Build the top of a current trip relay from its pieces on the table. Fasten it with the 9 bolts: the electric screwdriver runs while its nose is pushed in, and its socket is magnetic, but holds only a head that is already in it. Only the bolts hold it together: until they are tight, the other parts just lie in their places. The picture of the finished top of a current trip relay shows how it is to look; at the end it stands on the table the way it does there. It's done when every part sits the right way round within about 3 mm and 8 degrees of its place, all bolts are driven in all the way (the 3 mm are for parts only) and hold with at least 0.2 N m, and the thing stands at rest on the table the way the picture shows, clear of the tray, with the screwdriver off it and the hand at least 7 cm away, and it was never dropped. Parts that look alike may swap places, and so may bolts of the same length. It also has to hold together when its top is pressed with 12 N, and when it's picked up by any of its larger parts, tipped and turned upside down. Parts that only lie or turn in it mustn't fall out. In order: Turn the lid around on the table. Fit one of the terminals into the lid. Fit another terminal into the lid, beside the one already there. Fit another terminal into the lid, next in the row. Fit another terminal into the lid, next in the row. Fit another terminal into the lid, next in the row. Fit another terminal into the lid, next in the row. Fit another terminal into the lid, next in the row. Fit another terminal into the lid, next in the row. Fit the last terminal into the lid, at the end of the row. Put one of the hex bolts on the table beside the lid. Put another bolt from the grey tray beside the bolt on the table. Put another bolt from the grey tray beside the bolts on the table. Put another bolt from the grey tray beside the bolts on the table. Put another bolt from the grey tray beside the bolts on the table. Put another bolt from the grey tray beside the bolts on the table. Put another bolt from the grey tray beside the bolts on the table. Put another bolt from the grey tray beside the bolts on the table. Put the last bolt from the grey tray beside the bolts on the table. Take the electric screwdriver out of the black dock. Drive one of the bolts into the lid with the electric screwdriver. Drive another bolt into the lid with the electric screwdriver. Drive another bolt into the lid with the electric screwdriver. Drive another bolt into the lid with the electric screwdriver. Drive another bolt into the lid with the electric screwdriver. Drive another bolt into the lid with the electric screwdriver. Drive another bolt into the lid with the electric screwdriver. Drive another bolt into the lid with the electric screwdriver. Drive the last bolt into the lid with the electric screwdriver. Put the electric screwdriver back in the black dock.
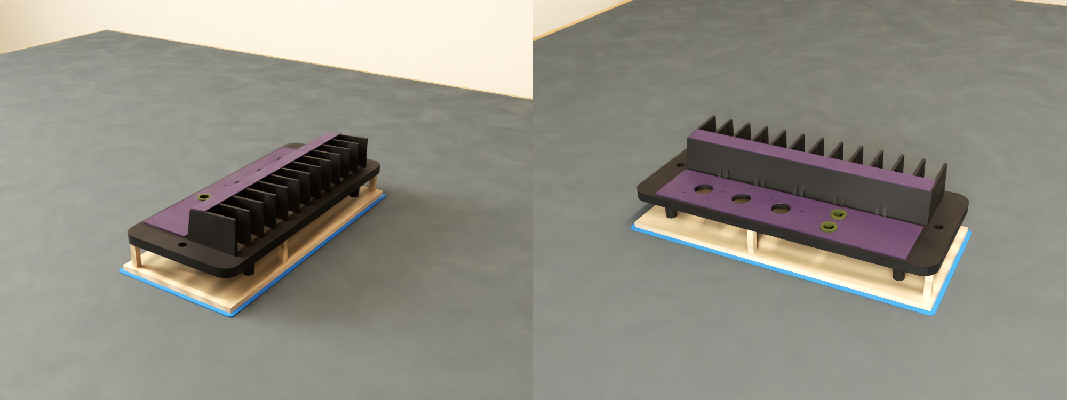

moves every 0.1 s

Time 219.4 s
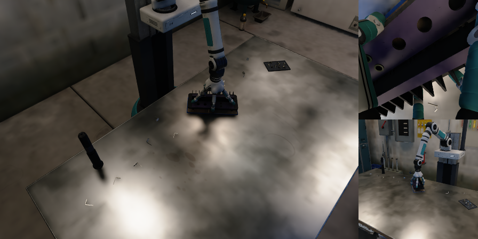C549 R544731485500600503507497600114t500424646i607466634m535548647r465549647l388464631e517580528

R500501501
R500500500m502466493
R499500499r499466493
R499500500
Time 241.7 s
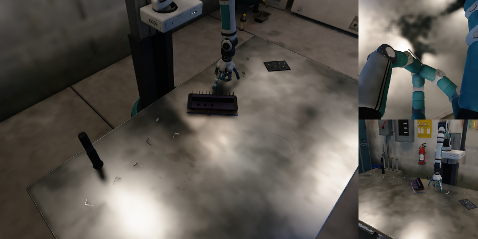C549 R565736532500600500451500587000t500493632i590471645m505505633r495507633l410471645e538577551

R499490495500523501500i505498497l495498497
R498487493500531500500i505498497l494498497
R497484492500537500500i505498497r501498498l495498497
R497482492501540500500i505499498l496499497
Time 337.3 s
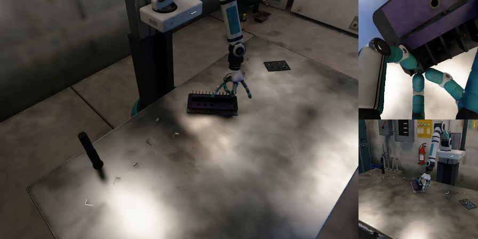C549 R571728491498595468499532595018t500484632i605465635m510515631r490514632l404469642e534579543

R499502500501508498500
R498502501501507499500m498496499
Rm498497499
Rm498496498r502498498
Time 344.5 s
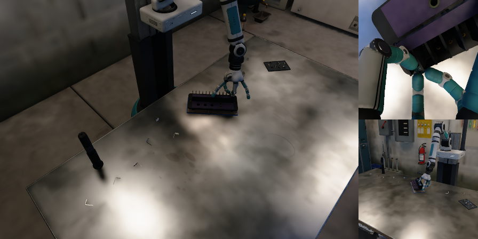C549 R571728491498595468498532595017t500485632i606467634m510515632r490513633l411471645e534579543

R501501499501499497500
R500501500501505497500
R499501500501508498500
R499502501501507498500i495503504
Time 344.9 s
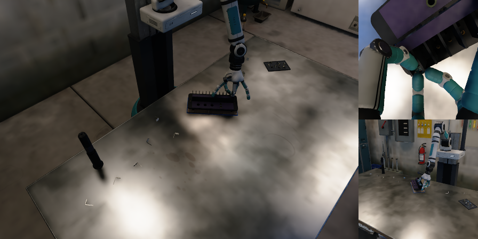C549 R571728491496595468505532595017t500486632i605463634m510515632r490513633l411471645e535580543

R498502501501505498500
hold
hold
hold
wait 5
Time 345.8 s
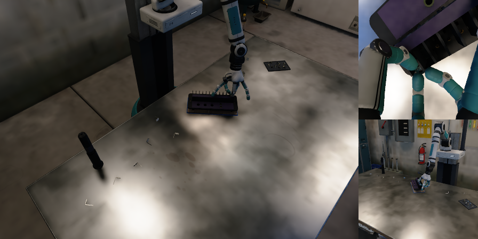C549 R571728491496595468507532595017t500486631i604462634m510515632r490513632l411471645e535580543

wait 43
R499501500500502498500i497504503l499500499
R498500498499501498500t500500499i500503501m499498499r501499499l491497495
R498499497496500499500t500496501i503502499m501500500r499502500l484495491
R498498497492500500500t500495501i508501495m501501500l481494488
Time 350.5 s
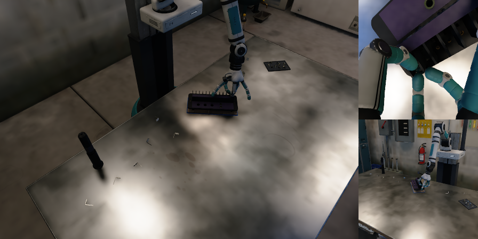C549 R570728491496594467507533594016t500486631i604463635m510515632r490513632l407470643e535580544

R498497499489500500500t500494501i508500495r498503500l484495489
R499497500487500500500t500495501i506500495r498502500l490497491
R499497499486500500500t500496501m501502500r498502500l494498495
R500496498490500500500t500496501m503504500r496504500
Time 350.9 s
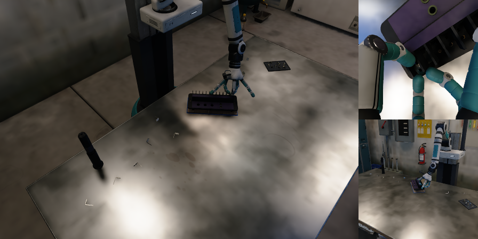C549 R570727490495586450506551586025t500479632i611464630m511516633r488517633l389464630e538580547

R499496496t500498500m502502500r498502500
R498496495t500496500i502499498m503504500r497504500
R498497496499500500500t500495500i502499498m503504500r497504500
R499498497m503504500
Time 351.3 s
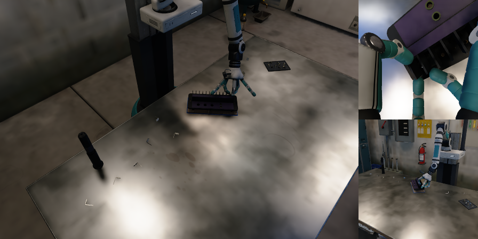C549 R570725488496584446506554584034t500476633i609465633m514521633r485521633l387463629e538580547

Ri504499496m503503500r498502500
R499498501m502501500r499501500
R499496502t500503500m499498500r501498500
R500491504t500503499m499498499r501498499
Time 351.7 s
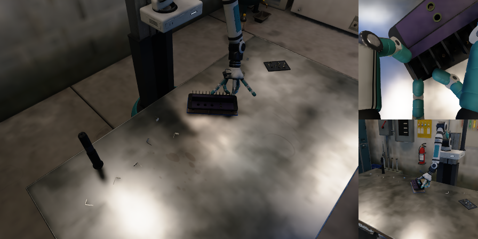C549 R570725488495584446506554584041t500472633i609465633m517523633r483523633l387463629e538580548

R501487506501500500500t500508496i501499499m496495497r504494497l502501502
R503487506506501499500t500512492i499500501m493491493r507491493l505502505
R506489504511500499500t500512492i496501504m492490493r508490493l507502506
R508490502513500499500t500508496i494502505m495493496r505493496l507502506
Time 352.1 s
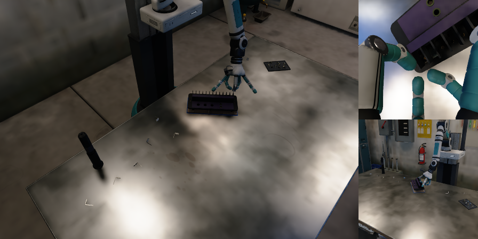C549 R572720490495587451507550586024t500482628i609465633m513517629r488517629l389464631e536575549

R508490503514500498500t500491506i505499496m503504505r497505505l497498497
R508490504514500498500i506498494
R507491504514500499500i507498493
R507493504511500499500i504499496m502503502
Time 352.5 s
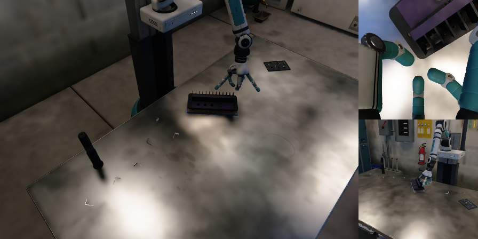C549 R576717492497596471507529595030t500476632i609465633m513518632r487519632l389463630e532573548

R504496502506500499500t500499501i502499498r499501501
Rl499500499
hold
hold
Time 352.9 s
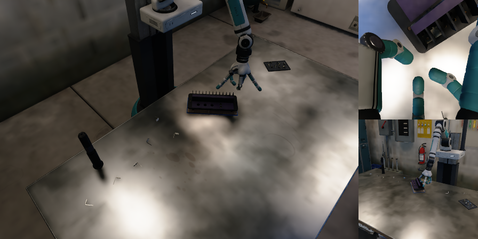C549 R577716493497597476508524597032t500475633i608465633m514519632r486520633l389464631e532573547

Ri504499496
Rl498500498
hold
Ri502499498
Rl497499497
hold
hold
Ri504499496
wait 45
R497499498
R494500494501500499500
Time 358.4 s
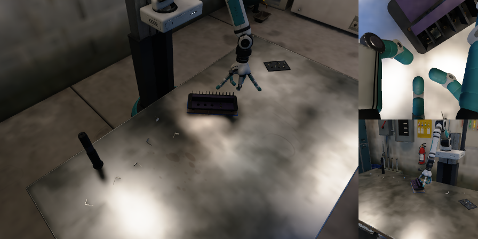C549 R577716493497597476507524597032t500475633i608465634m514519632r486520633l388464630e532573547

R488501488502500499500t500501500i505498495l499499499
R478501480502501499500t500503498i504499496m499498499r501498498
R470501473503501500500t500506496i502500499m497496497r503495497l502501502
R465502468503501500500t500507495i498501502m496494496r504494496l506502505
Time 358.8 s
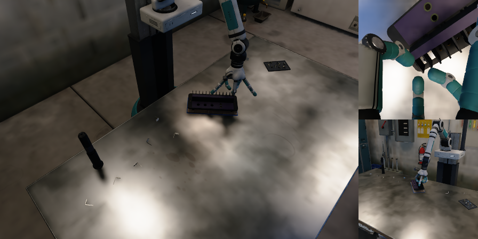C549 R569717485498598479508521597028t500478631i608465634m513518632r487518631l388463630e527574541

R463503465503501499500t500508496i496501503m495493496r505493496l508503507
R463504464503501499500t500509495i494502505m495493495r506493495
R463503464503502499500t500506498i494502504m496495497r504495497l506502505
R462504466503502500500t500494506i507498494m503505505r497504505l493498494
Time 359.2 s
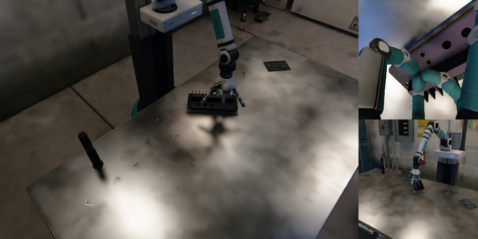C549 R555718470499599484511516598009t500488626i603467638m508510626r493511627l396466637e519577532

R460505466504501500500t500493507i510497491m503505506r496505506l494498494
R460506464504501500500i509497492l491497492
R460506463503501499500i505498495
R462506463503501499500i502499498l497499497
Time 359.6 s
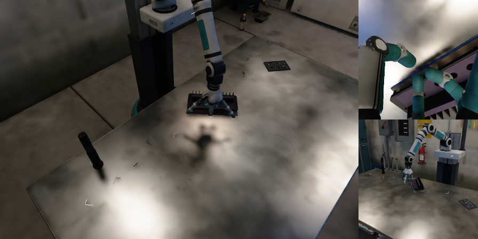C549 R538721454499600490512510599021t500481632i612464630m511515632r489515632l388464630e510583522

R463506464503501500500t500503500m499498500r501498500
R463506466503501500500t500503499i500500501m499498499r501498499
R463504466503501499500t500507495i496501504m496495496r504495496l504501504
R463504466503502499500t500511492i494502505m494491493r507491493l506502505
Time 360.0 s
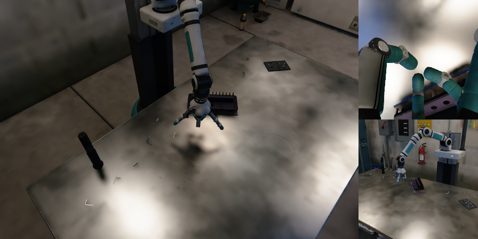C549 R521724437500600496514504599013t500486630i611464631m509512630r491512631l389464630e501593514

R464505467503502500500t500509494i492502507m495493495r506493495
R468504469502501500500t500504498i492503506m497496498r503496498l506502505
R473502474502501500500t500492507i507498493m502505505r497505505l494498495
R481501482i508497492m503506505
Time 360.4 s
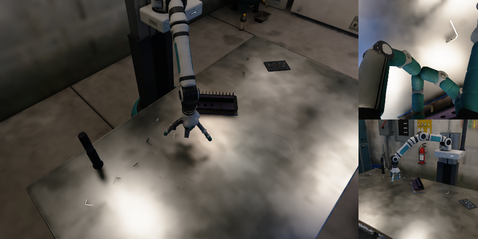C549 R508726424500600501516499599007t500489629i606466635m507509630r492509630l391465633e493605508

R489500490i509497492
R496499497
R499498500500500500500r500501500
hold
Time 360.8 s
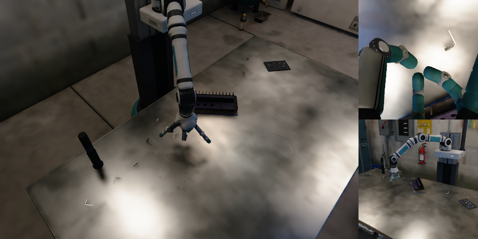C549 R507726422500600501516499599016t500484633i613463629m510512632r490513633l387463629e492609507

hold
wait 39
R499499502
R497501504
R493505508500501500500
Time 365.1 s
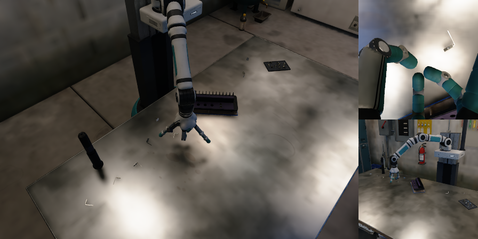C549 R506727422500600501516499599016t500484633i613463629m510512632r491513632l387463629e492608507

R487511514500503500500
R481517519499504500500
R480521521499504500500
R483523520500503500500
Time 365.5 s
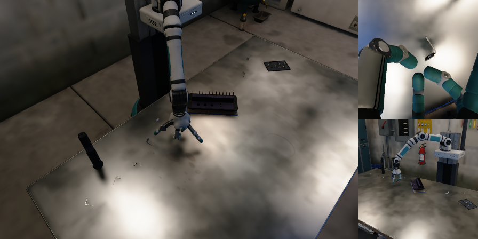C549 R499734429500600500521500598016t500484633i613463629m510512632r491513632l387463629e489606507

R488519513500502500500
R492515507
R496509503
R499505502
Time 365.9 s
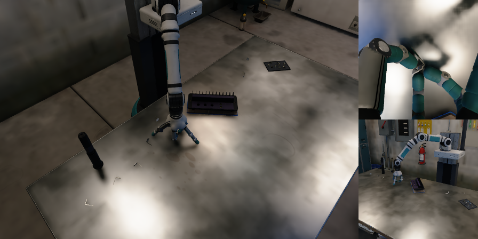C549 R495741432500600500522500597016t500484633i613463629m510512632r491513632l387463629e487608506

hold
hold
Rt500502500m499500500r501499500
Rt500505500m497497500r503496500
Rt500505500
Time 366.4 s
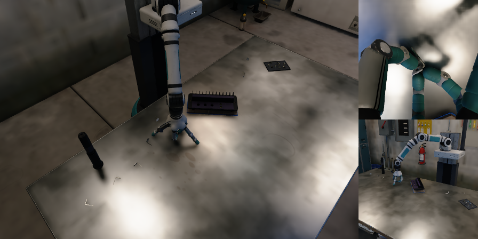C549 R495741432500600500522500597011t500487633i613463629m508512632r492511633l387463629e487608506

Rt500505500m497496500r503496500
Rt500505500m497496500r503496500
Rt500505500m497496500r503496500
Rt500505500m497496500r504495500
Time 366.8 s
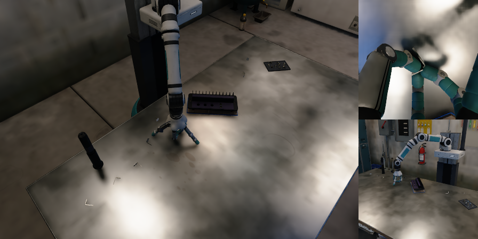C549 R495741432500600500522500597003t500492633i613463629m507508634r493508634l387463629e487608506

Rt500501499m499499499r502499499
Rt500502497i498501502m498498497r503498497l501500501
Rt500503496i495502504m496498496r503497496l505502505
Ri494502505r503497496l507502506
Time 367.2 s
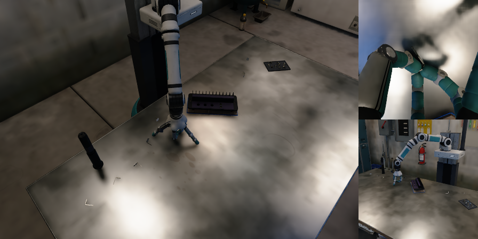C549 R495741432500600500522500597001t500493632i610464631m507507633r494507633l389464631e487608506

Ri494502505m496497497l507503506
R500498501i494502505l506502505
R499497501i494502505l506502505
R499496501i494502504l506502505
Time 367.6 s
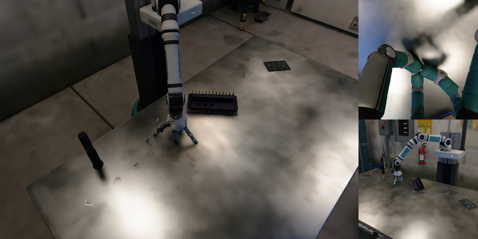C549 R495741432500600500522500597001t500493632i604466636m507507633r494507633l396466637e487608506

R499495501i494502504l506502504
R500493501i494502504
R500491501i493502504
R499489501i493502504l503501502
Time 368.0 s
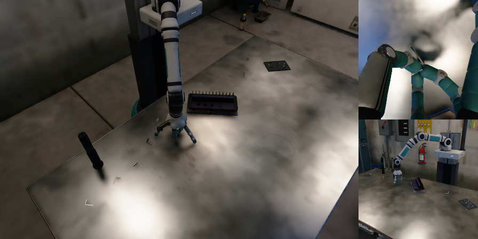C549 R495738432500600500522500597001t500493632i597469641m507507633r494507633l401468640e487606507

R499492501i493502504r504497497l505501503
hold
Ri495502503
Rl502501501
hold
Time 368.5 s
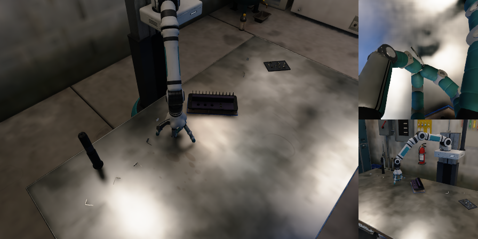C549 R495737432500600500522500597001t500493632i589471645m507507633r494506633l406469643e486605507

hold
Rl501501501
Rl502500501
R502497502500504500500t500503498i501499499r503498497l501500500
R504494503500510500500i503499498m497498498l498499498
R508490505500519500500t500502499i505498497r503498498
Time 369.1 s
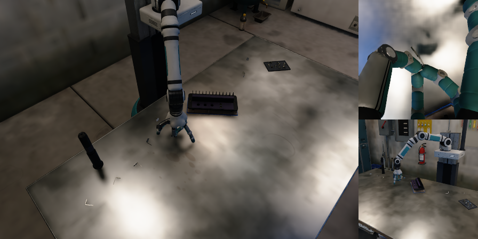C549 R496736433500600500529500596001t500493632i589471645m507507633r494507633l408470644e487604507

R511487507500528500500i506498497l496499498
R515484508501535500500i506498497l496499498
R517482509501539500500i505498497m497499498l496499498
R518481509501542500500i504499498l497499498
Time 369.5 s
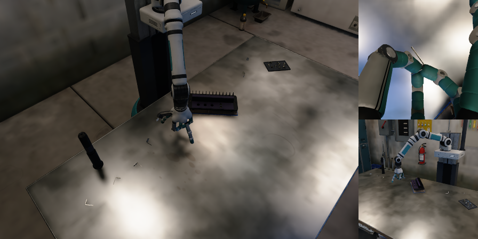C549 R501731435500600501565499576001t500493633i595469642m507507633r494506633l404469642e490598509

R519482510501542500500i504499498l497499498
R519484509502542500500
R519487509502542501500i502499499l498499499
R520492510502543501500
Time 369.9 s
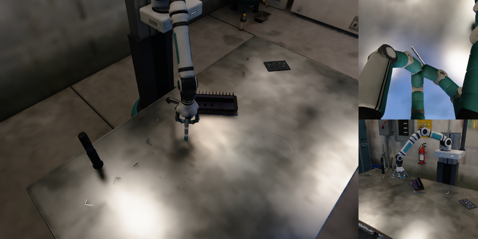C549 R510724439501600502599499517001t500493633i600468639m507507633r494506633l400468639e494592512

R521496511501543501500l499500499
R522498512501542501500
R522499513501542501500l499500499
R522500513501542501500i501500499r502499498
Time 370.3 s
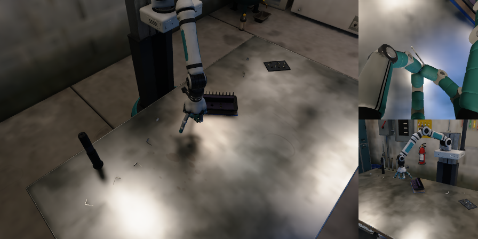C549 R519723444500600503590501456001t500493633i601467639m507507633r494506633l400468639e499590514

R523499512502542501500
R523499512502542501500
R523499512501543501500
R523498513501543501500
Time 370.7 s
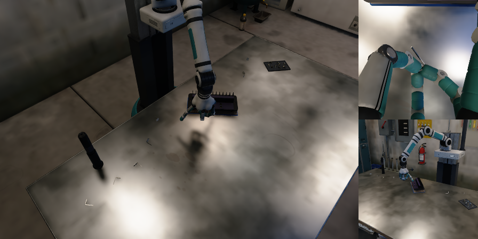C549 R529723449501600505547504412001t500494632i601467638m507507633r494507633l399467638e504590516

R523498513501542502500
R523498513502542502500
R523499512502542502500
R523500511501542502500
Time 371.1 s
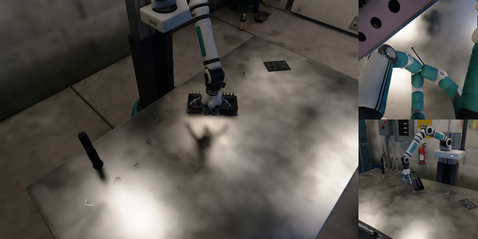C549 R539723455501600506486506401001t500494632i602467638m507507633r494507633l399467638e509589518

R524500512501542502500
R523500512501543502500
R523499511502543503500
R523499510502542503500
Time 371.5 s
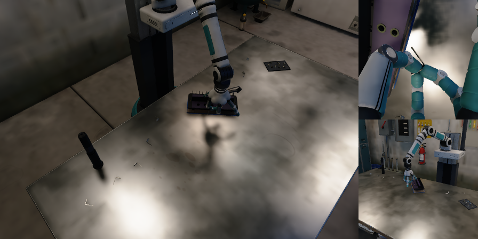C549 R549723460501600507430506428001t500494632i602467638m507507633r494507633l399467638e514590520

R523499510501542503500
R522499512501542503500
R522499514501542503500
R521499513501540503500
